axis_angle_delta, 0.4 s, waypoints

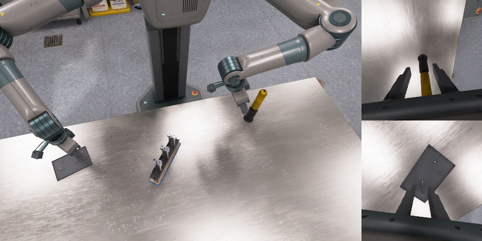R 493 -533 39, 0 0 -100, -73 -68 0, 34. L 484 188 155, 0 42 -91, -100 0 0, 60. Camera 922 -217 922, -48 15 -87, 25 97 3

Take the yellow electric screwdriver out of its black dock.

right position: 0.0 -0.1 -0.3; rotation: -0.80 0.15 -0.58 0.5
left position: 0.1 0.1 -0.1
